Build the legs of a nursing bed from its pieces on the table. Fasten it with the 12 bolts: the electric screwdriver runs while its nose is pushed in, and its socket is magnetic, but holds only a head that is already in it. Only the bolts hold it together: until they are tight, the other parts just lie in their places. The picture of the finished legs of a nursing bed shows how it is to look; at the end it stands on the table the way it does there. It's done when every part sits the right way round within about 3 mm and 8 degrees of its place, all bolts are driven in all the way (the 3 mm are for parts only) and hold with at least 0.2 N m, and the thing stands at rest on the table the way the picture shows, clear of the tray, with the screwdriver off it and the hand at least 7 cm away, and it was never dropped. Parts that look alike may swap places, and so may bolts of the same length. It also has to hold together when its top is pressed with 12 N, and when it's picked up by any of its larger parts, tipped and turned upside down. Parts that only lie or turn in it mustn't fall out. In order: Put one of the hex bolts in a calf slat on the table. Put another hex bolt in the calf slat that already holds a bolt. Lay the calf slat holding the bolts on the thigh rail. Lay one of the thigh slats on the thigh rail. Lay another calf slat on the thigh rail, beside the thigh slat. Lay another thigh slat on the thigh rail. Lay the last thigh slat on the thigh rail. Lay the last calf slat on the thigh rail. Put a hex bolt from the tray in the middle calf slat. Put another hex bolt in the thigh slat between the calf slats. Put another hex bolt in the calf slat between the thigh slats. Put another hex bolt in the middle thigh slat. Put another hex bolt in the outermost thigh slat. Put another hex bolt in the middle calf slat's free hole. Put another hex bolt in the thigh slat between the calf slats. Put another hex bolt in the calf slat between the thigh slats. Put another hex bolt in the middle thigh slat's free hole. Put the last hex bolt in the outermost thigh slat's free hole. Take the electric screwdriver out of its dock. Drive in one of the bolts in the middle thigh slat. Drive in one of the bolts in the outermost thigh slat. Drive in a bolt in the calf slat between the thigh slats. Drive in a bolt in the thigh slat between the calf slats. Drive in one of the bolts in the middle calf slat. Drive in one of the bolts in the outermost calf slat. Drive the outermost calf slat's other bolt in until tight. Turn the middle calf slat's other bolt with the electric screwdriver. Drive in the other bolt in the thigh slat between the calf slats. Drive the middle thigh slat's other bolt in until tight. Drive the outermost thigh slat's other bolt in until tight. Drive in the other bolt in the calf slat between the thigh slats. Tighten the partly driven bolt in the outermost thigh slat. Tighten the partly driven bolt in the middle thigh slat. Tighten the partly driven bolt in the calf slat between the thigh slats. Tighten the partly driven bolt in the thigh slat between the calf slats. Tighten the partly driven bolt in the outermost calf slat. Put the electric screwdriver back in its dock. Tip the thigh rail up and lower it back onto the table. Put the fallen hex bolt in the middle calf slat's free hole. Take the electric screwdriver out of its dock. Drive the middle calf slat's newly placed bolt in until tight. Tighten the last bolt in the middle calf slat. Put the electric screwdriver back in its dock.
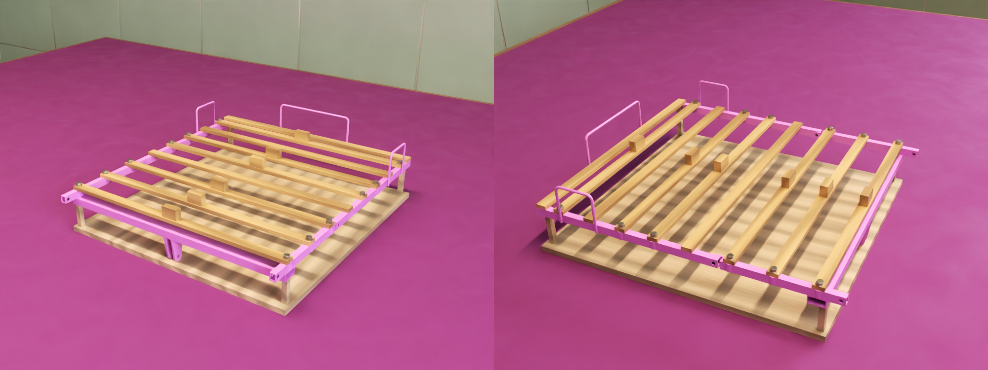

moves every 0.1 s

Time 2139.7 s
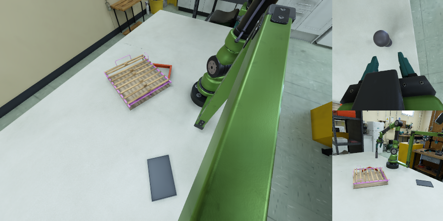C561 R605585424517594529585501447055e564500343

hold
hold
hold
hold
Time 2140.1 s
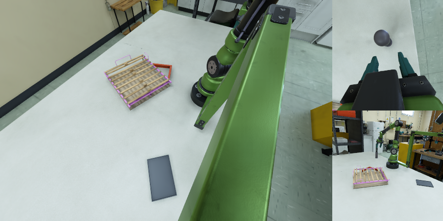C561 R605585424517594529585501447055e564500343

hold
hold
hold
hold
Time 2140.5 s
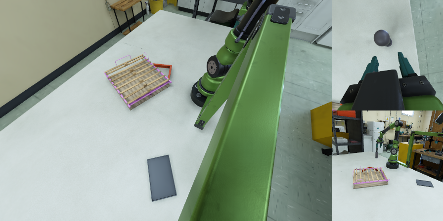C561 R605585424517594529585501447055e564500343

done
